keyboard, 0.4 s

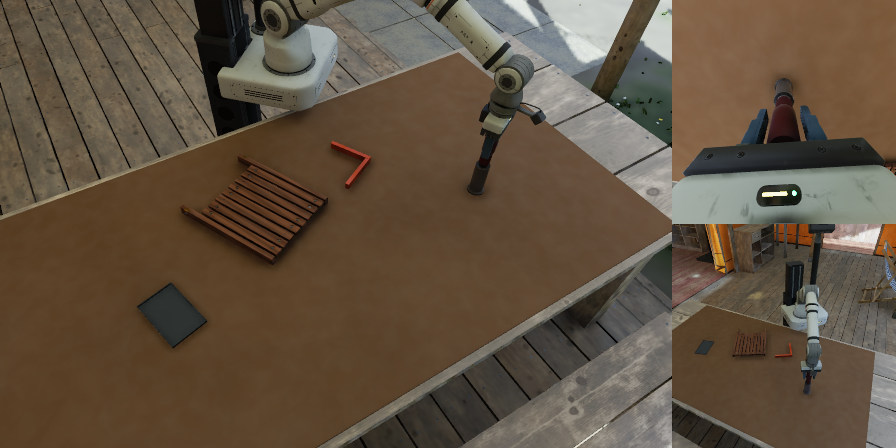R 405 926 992, -1 100 0, -54 -1 -84, 46. Base. Camera 1849, 0 78 62, 100 -1 0

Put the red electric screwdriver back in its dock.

> r9 z4
